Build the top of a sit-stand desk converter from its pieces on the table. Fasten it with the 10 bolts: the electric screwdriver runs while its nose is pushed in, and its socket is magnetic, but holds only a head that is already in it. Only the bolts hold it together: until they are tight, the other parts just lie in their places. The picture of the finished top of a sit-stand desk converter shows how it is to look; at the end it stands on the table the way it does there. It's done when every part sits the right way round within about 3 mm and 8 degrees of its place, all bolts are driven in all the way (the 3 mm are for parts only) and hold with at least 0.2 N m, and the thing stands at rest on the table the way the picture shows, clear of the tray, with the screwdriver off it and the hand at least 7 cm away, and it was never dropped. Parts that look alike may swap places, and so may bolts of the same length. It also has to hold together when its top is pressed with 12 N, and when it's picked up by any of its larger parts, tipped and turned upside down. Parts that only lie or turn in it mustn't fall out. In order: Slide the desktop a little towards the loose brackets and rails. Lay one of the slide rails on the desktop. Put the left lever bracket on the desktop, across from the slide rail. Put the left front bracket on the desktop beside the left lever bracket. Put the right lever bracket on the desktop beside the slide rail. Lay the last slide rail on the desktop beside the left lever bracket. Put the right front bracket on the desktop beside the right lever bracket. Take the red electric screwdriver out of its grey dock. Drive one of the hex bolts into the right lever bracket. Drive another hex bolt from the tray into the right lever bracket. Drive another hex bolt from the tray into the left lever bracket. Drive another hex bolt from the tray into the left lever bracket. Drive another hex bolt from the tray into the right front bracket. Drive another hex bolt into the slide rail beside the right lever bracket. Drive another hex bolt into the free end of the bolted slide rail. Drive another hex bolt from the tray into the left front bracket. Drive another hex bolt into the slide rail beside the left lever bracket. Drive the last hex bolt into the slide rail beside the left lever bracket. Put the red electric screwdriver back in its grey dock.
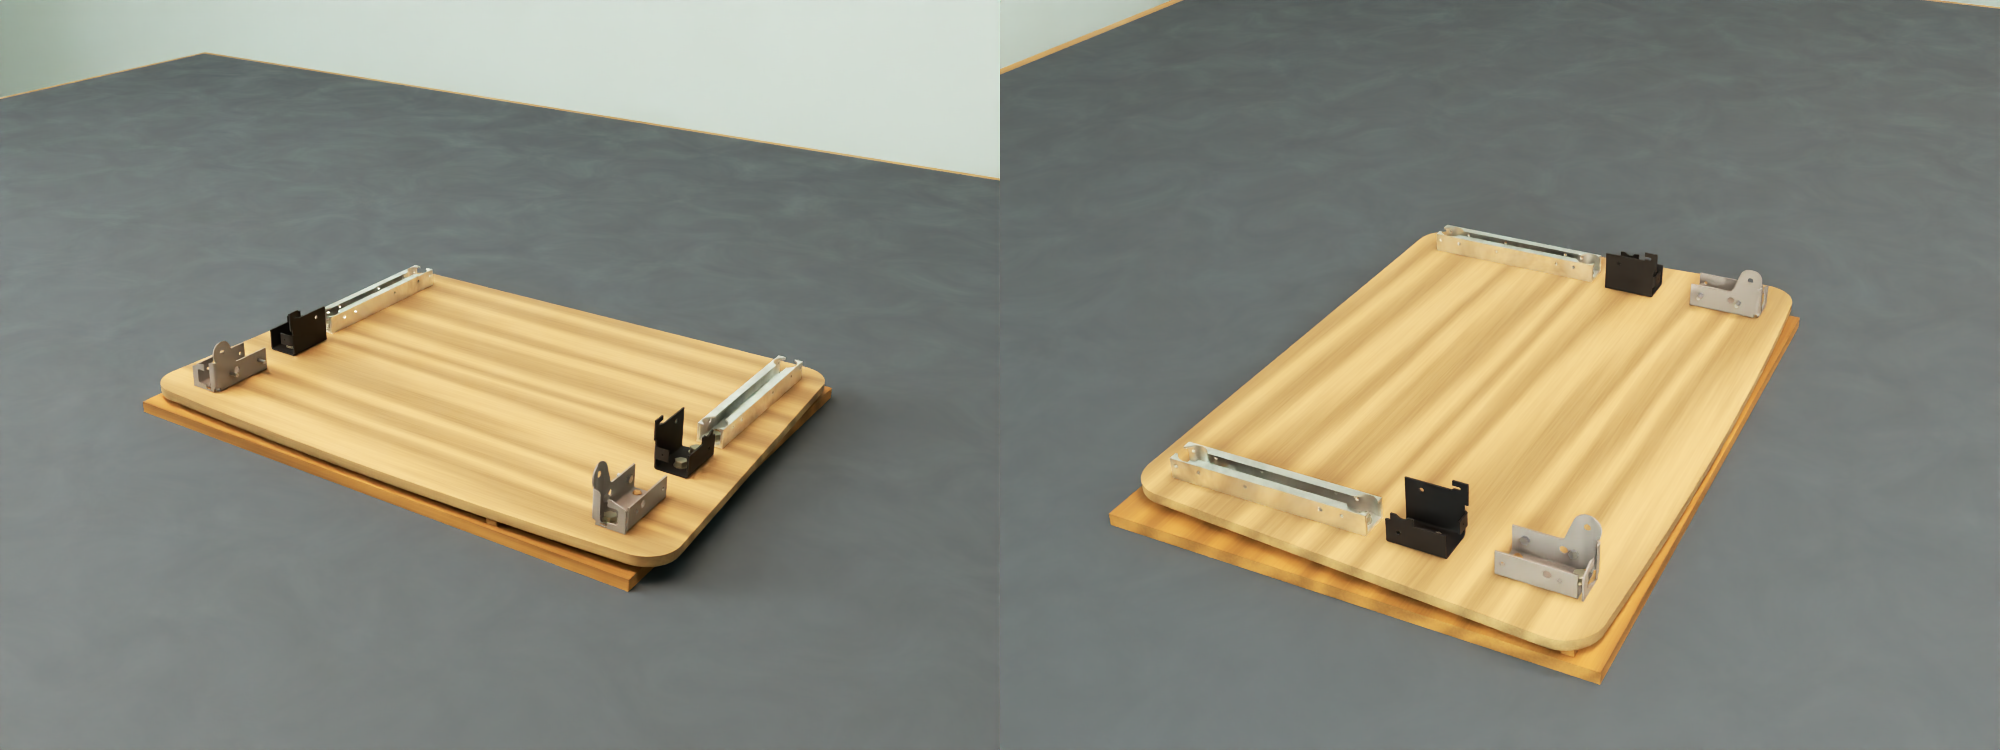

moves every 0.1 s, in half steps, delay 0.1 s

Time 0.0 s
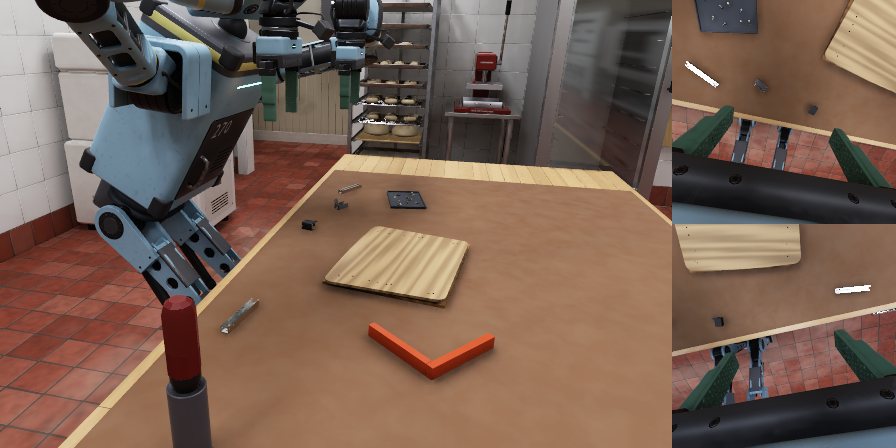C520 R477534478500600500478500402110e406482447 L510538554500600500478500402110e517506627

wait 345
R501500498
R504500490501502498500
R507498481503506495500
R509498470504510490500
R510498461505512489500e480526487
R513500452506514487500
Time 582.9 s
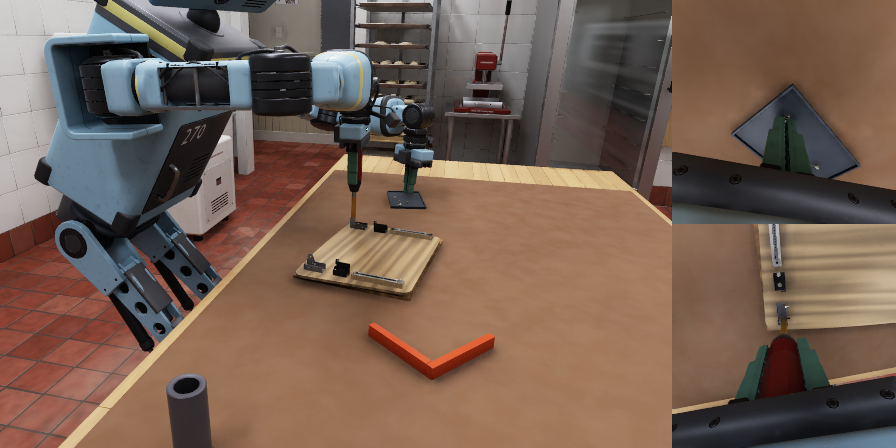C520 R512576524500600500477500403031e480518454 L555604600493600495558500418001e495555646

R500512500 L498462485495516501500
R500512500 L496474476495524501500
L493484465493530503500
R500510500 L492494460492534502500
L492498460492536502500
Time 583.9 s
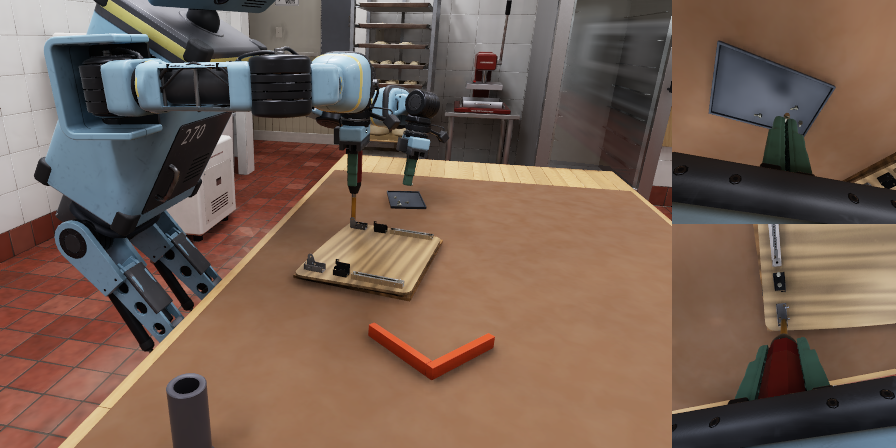C520 R512577524500600499477500403031e480519454 L551595583485598487507488401001e501552638

L493496461489536503500
L493496461487536502500
L492498460488534500500
L491500462487534499500
R498510499 L491500462487534499500
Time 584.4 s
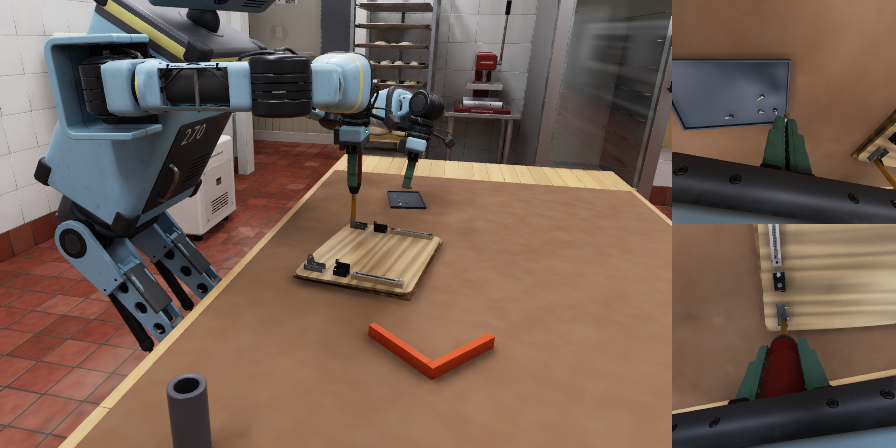C520 R512577524500600500477500403031e480519454 L548594572479596484474478406001e503553631

L491498464487534499500
R500510500 L491498462485534498500
L492498463485534498500
L491498462487534499500
R500510500 L491498462487534499500
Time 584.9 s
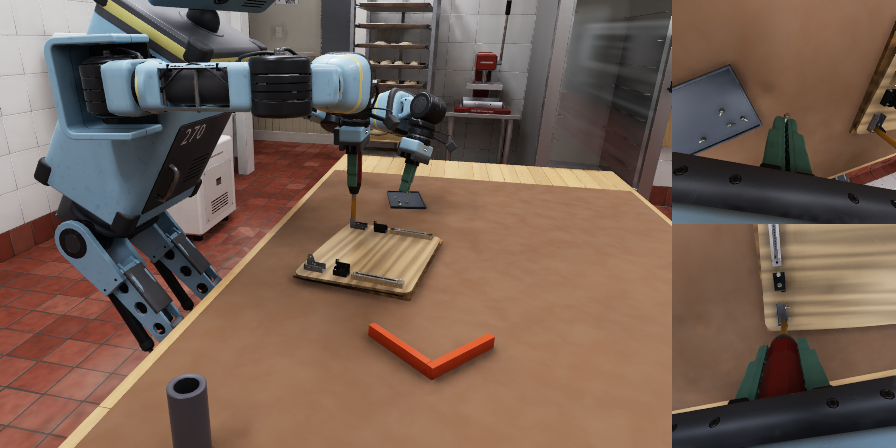C520 R512577524500600500477500403031e480519454 L546593563474594479447468421001e504554626

L492500460487534499500
L492500463485534498500
R500510500 L491498462485534498500
L491498462484532495500
L492500463484532495500
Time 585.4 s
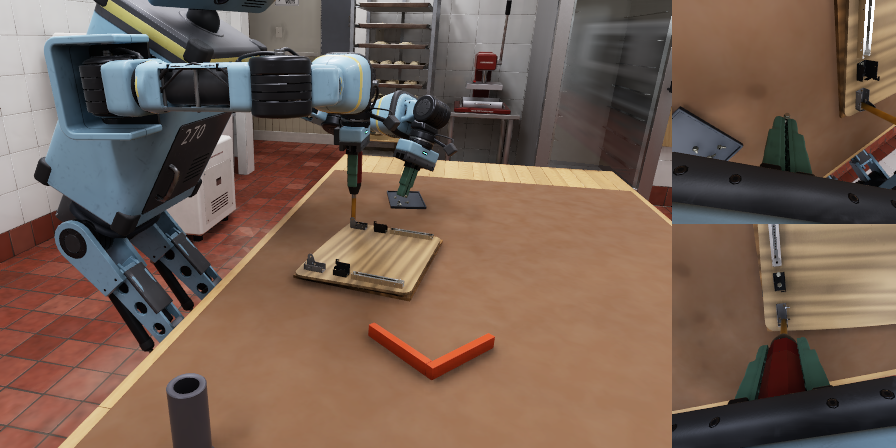C520 R512577524500600500477500403031e480519454 L543593552468592476425460448001e506554618

L493500461482532496500
L493498461482532496500e506494475
L492498460482532496500
L492498460482532496500
L489498460482532496500
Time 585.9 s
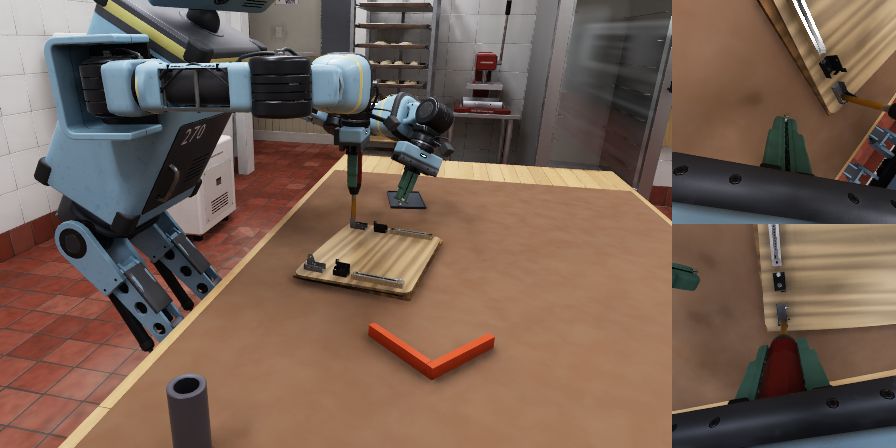C520 R512577524500600500477500403031e480519454 L541593541464589471412457480001e507554611

L488496462483532494500
L488498462483532494500
L491496462482530496500
L491498462480530495500
L491498462479530492500
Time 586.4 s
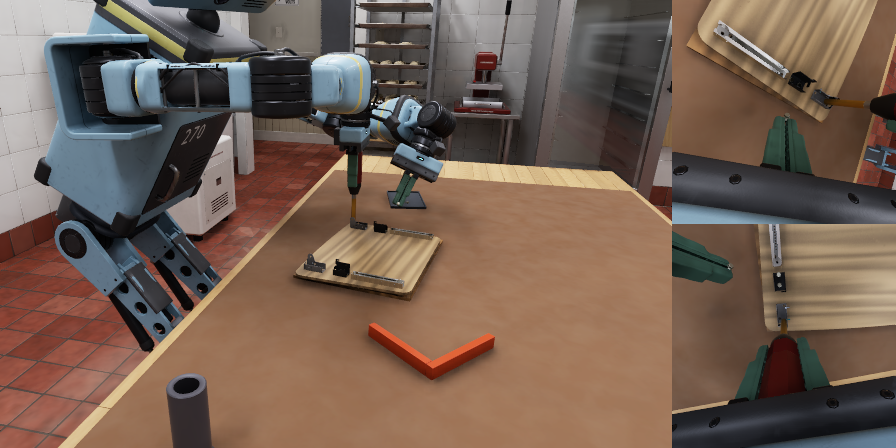C520 R512577524500600500477500403031e480519454 L538592530458585468409461516001e507554602

R500506500 L490498459479530492500
R500504500 L492498460478528494500
R500502500 L492500460478528494500
R500500500 L493500461479528492500
R500498500 L493498461479528492500
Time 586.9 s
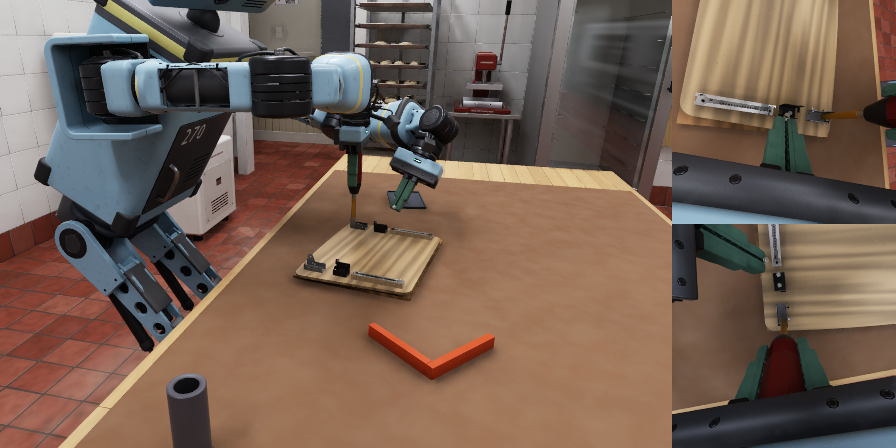C520 R512577524500600500477500403031e480519454 L535591518453581463417475550001e506553591

R500498500 L492498463476530493500
L491498462476530493500
L490502463479526492500
L487508464484522492500
L485516467485520493500
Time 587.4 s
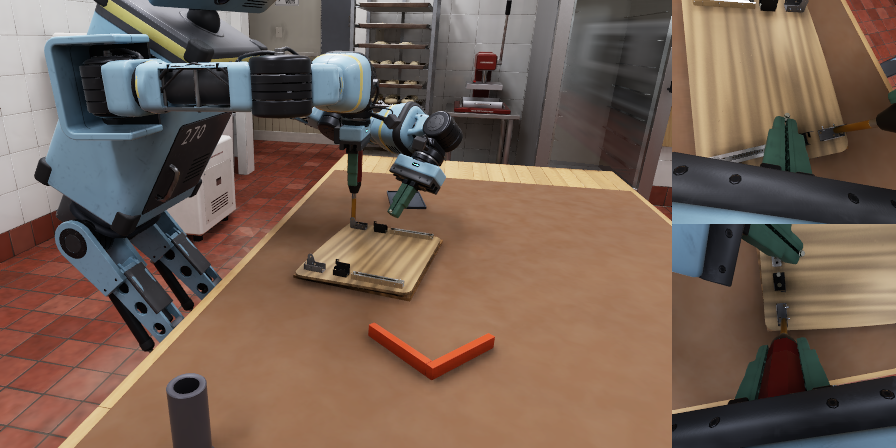C520 R512577524500600500477500403031e480519454 L533591509449576460432492572001e504551583

L482526472490514496500
L480536479494508499500
L482536484
L484532488
L486524492
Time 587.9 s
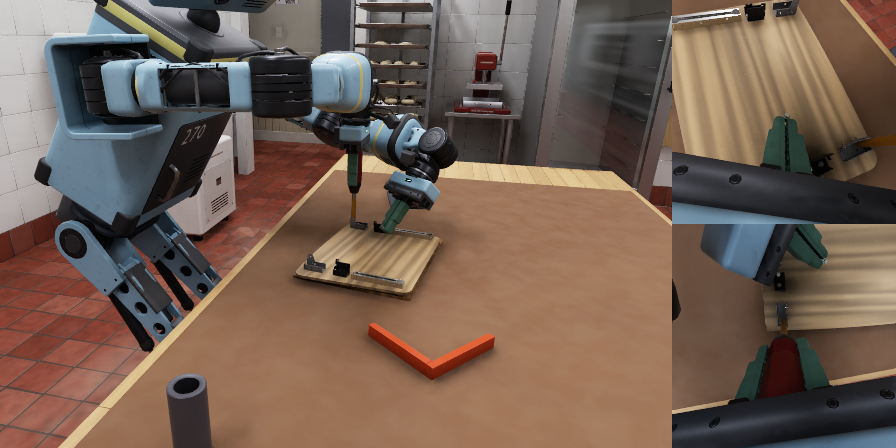C520 R512577524500600500477500403031e480519454 L528598502447575460440500580001e501553576

L491514495
L496508495
L497504498
hold
R502498501
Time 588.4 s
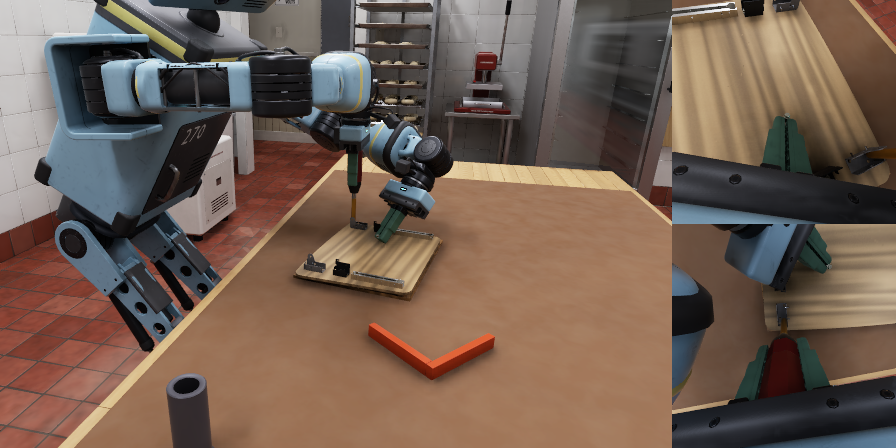C520 R512577524500600500477500403031e480519454 L526602500447575460440500580001e500555576

hold
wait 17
R500496500
R500492500
R500482500
R500470500
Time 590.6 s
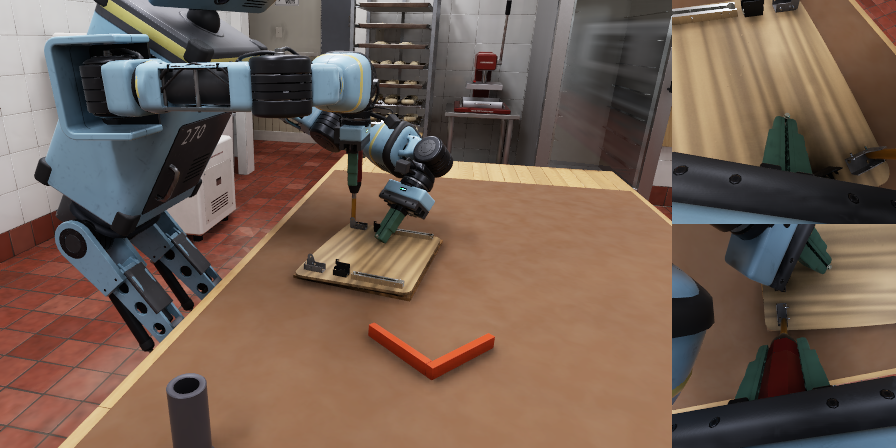C520 R512576524500600500477500403031e480519454 L526602500447574460440500580001e500555576

R498462499e497474501
R499456502 Le503496502
R502456501 L503494502
R500464500 L509484508
R500472500 L516468512
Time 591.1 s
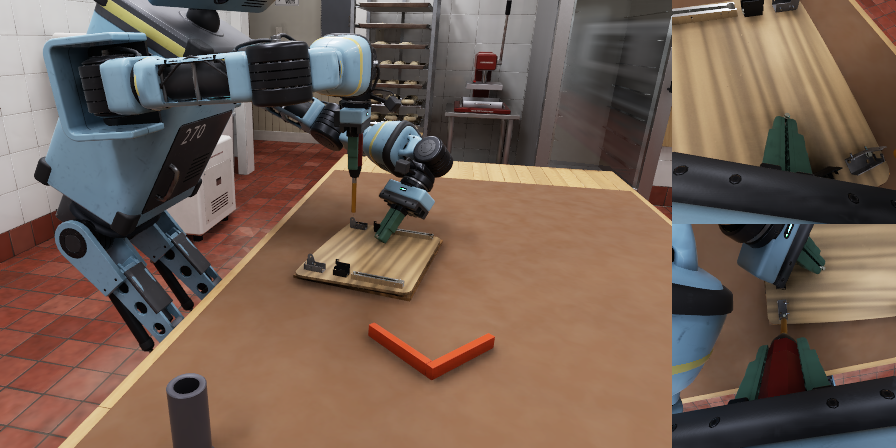C520 R512567524500600500477500403031e479514454 L526602501447574460440500580001e501554576

L517460518500496500500
R500496500 L516458524500490500500
L508464529501484498500
L496476533501476498500
L487486537501470498500
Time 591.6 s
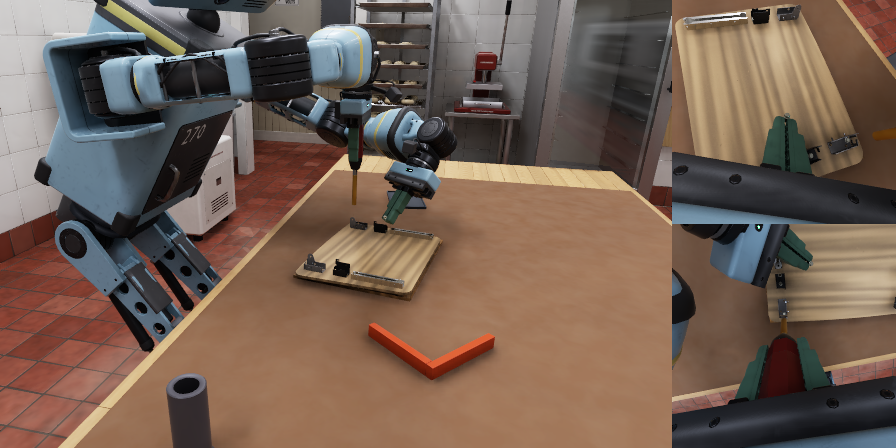C520 R513563524500600500477500403031e479512454 L530591507452576456433501574001e504557590

L480492540503466499500
L478494540503464499500
L476494539501464498500
L476494539500464500500
L478492540500464500500e479520576
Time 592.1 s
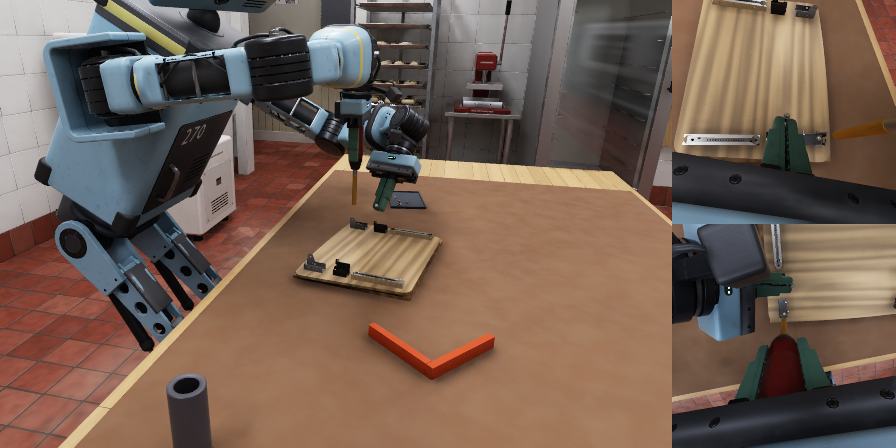C520 R513563524500600500477500403031e479512454 L525589517469577445414501550001e501566609

Re499492502 L478492540497464501500
L478492540495464501500e471518571
Re500496500 L479494539495464501500
L476498539493464503500
L480486537493466500500
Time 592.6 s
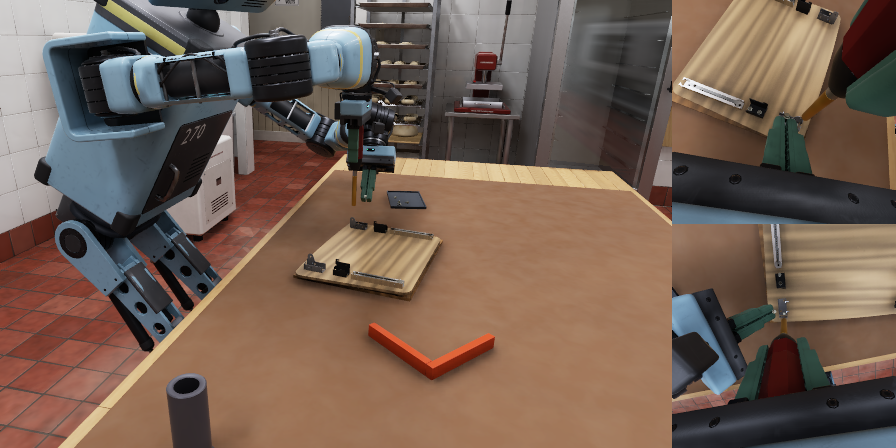C520 R512564524500600500477500403031e479512454 L519588528490576435402501517001e493571629

R498498499500498500500 L478490531495470501500
R499496497503496499500 L484490523496474502500
R500490496507492500500 L488494512496482502500
R502486492513486498500 L493496500497488501500
R505480491518480497500 L495498497
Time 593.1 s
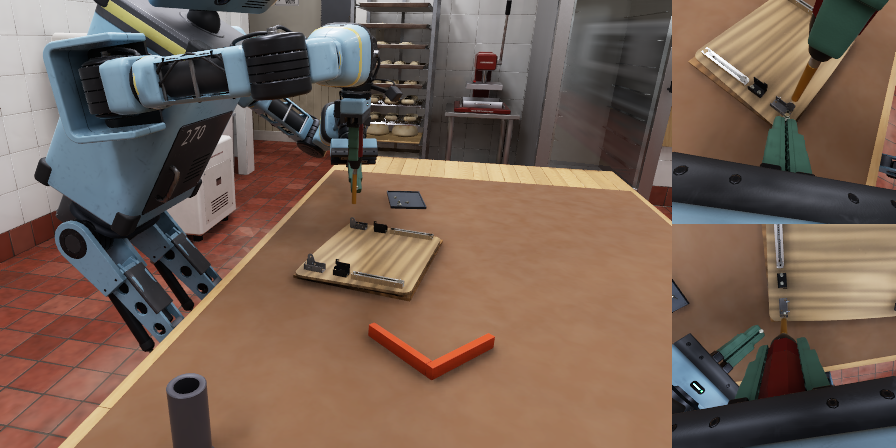C520 R512562523501600502480502402031e479511453 L514585535507572431400500491001e486574640

R506476490521476496500 L496498495
R505472489523472497500
R505472489523472497500
R506472487524472496500
R506470490525472497500
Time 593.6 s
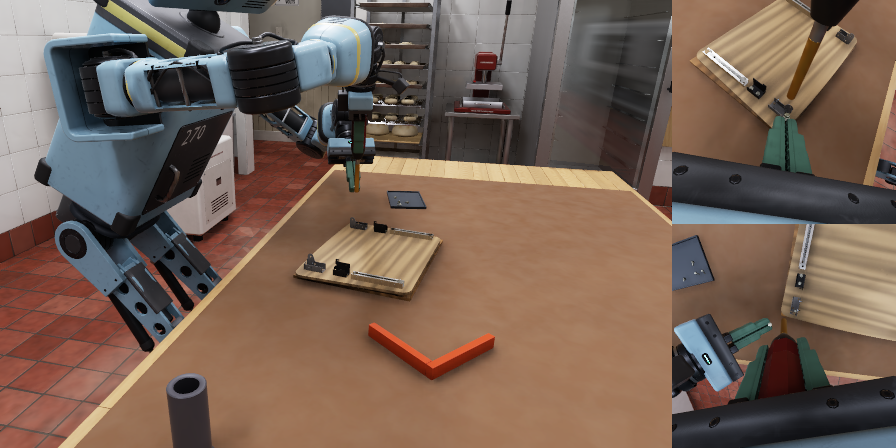C520 R514555520500597524506524403031e474516441 L513584534509571431401500488001e486575640

R505476491523474497500
R503486495518478497500
R501496498513484498500
R501500503510490499500e496506495
R501504503505494499500
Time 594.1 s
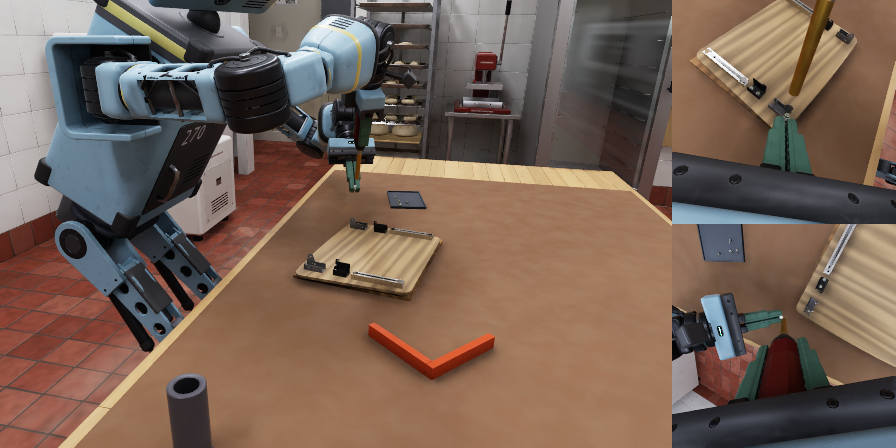C520 R515551519496591540526540412031e471520437 L514584534509571431401500488001e486574640

R499504502
R499504502
hold
hold
hold
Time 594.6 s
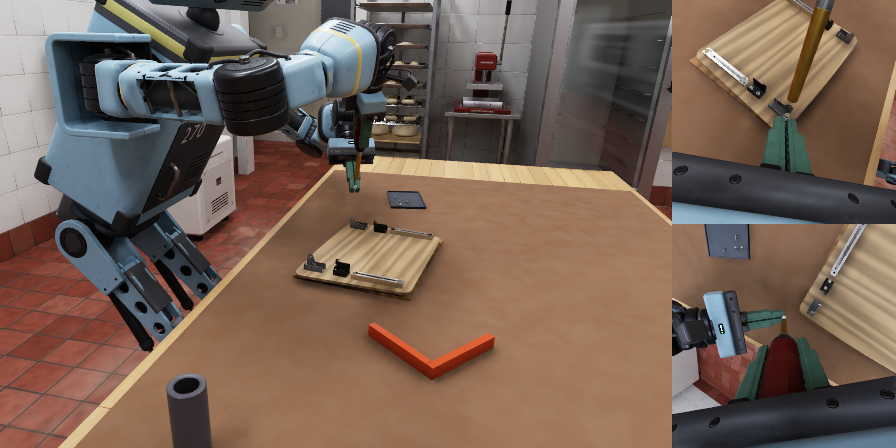C520 R515552519496591542528541413031e471521437 L514584534509571431401500488001e485574640

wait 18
R500500500
R499504502
R498510503
R499516506
R499518506
R500514507
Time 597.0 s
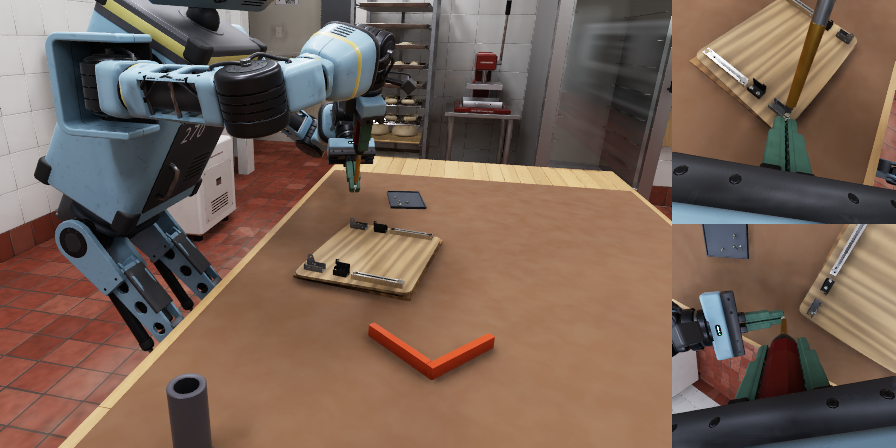C520 R515555520496591542528541413031e471522437 L514584534509571431401500488001e485574640

R500510507
R500508504499504502500
R498504503500508504500 L500498500
R499504502500516507500
R499504502500524512500
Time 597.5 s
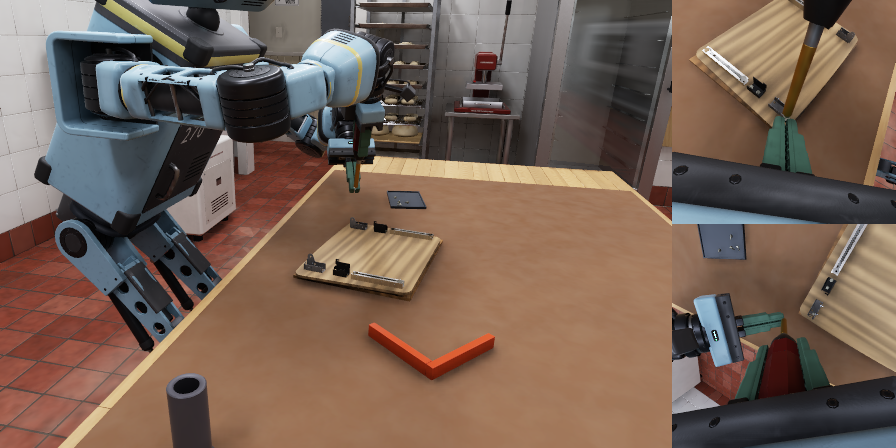C520 R515557521496591542525541412031e472523438 L513585535508572431401500488001e485574640

R499502502498530515500
R499502502498532515500
R499502502498534515500e500490500
R499502502497534517500
R499502502497534517500
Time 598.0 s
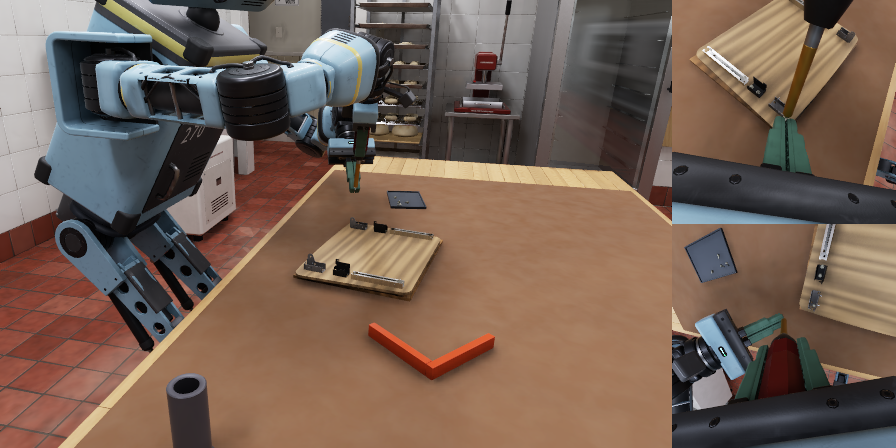C520 R515557521496591542495542409031e472522438 L514585535508572431401500488001e485574640

R499504502500534516500
R500502500500534516500
R500502500498534515500
R499502502498534515500
R499502502498534515500e500490500
